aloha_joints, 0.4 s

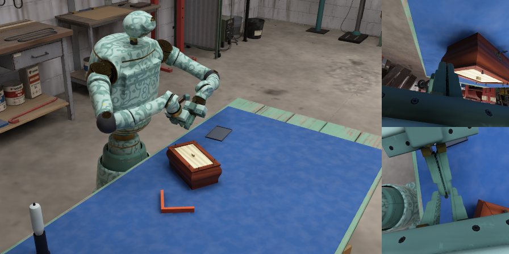R joints 75 43 -69 116 109 -79 -1, 448 -56 150, 0 59 -81, 100 0 0, 18. L joints 69 31 -69 110 99 -67 -3, 449 -34 132, 0 -72 -69, 100 0 0, 2. Torso joints 258. Base. Camera 1489 -1600 1087, -49 75 -45, 83 55 2
[1.197, 0.537, -1.212, 1.917, 1.720, -1.170, -0.059, 0.01, 1.306, 0.745, -1.210, 2.027, 1.909, -1.371, -0.014, 0.17, 0.258, 0.000, 0.000, 0.000]

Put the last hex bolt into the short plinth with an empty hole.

[1.197, 0.537, -1.212, 1.916, 1.720, -1.170, -0.059, 0.00, 1.304, 0.743, -1.210, 2.024, 1.906, -1.369, -0.015, 0.00, 0.258, 0.000, 0.000, 0.000]
